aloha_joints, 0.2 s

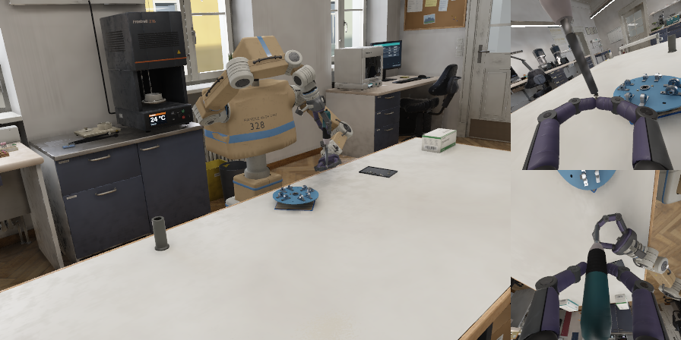R joints 129 3 -102 74 -64 35 14, 451 9 268, 13 36 -92, -94 34 0, 24, tips 0 -19 145, 0 21 146. L joints 36 35 -74 109 16 -8 113, 454 9 110, 62 -79 1, -75 -59 -30, 0, tips 0 7 130, 0 -6 130. Torso joints 395. Base. Camera 1536 -1216 643, -75 59 -31, 63 77 -7
[0.636, 0.617, -1.289, 1.895, 0.271, -0.132, 1.974, 0.00, 0.000, 0.007, 0.130, 0.000, -0.006, 0.130, 2.260, 0.048, -1.783, 1.298, -1.110, 0.608, 0.239, 0.19, 0.000, -0.019, 0.145, 0.000, 0.021, 0.146, 0.395, 0.000, 0.000, 0.000]

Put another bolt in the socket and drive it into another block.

[0.642, 0.618, -1.292, 1.900, 0.269, -0.141, 1.951, 0.00, 0.000, 0.005, 0.128, 0.000, -0.003, 0.128, 2.261, 0.048, -1.783, 1.298, -1.111, 0.610, 0.239, 0.07, 0.000, 0.008, 0.132, 0.000, -0.020, 0.122, 0.395, 0.000, 0.000, 0.000]
